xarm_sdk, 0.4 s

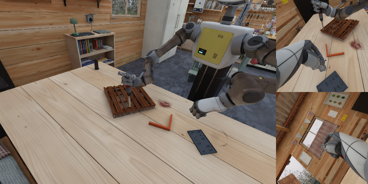R 796 24 296, 25 89 39, 88 -38 29, 0, tips 25 81 121, 25 87 105, 6 49 81, -12 41 76. L 573 288 179, -24 -15 -96, -80 59 11, 0, tips 19 -45 122, 20 -57 123, 7 -48 69, -11 -46 61. Base. Camera 1104 475 605, -50 -65 -57, -83 55 9
right.set_servo_cartesian([796.1, 24.0, 296.4, 37.1, -61.1, -146.8])
right.set_gripper_position(0)
right.move_thumb(24.8, 81.5, 121.0)
right.move_index(24.9, 86.7, 104.7)
right.move_middle(5.8, 48.5, 80.7)
right.move_ring(-12.4, 41.2, 75.7)
left.set_servo_cartesian([573.4, 288.1, 179.1, 173.6, -15.4, -124.4])
left.set_gripper_position(0)
left.move_thumb(18.7, -44.7, 122.0)
left.move_index(20.0, -56.5, 123.0)
left.move_middle(7.0, -48.3, 68.8)
left.move_ring(-10.8, -45.8, 60.9)
base.move(0.0, 0.0, 0.0)

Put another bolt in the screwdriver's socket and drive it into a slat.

right.set_servo_cartesian([791.0, 27.0, 324.8, 21.3, -56.7, -127.0])
right.set_gripper_position(4)
right.move_thumb(28.2, 96.1, 108.9)
right.move_index(25.0, 80.0, 104.1)
right.move_middle(5.8, 49.0, 77.1)
right.move_ring(-13.0, 42.7, 72.0)
left.set_servo_cartesian([592.0, 269.4, 197.5, 179.0, -21.7, -110.4])
left.move_thumb(18.8, -49.0, 120.7)
left.move_index(20.6, -52.7, 121.1)
left.move_middle(7.0, -48.3, 69.5)
left.move_ring(-10.9, -45.9, 60.8)
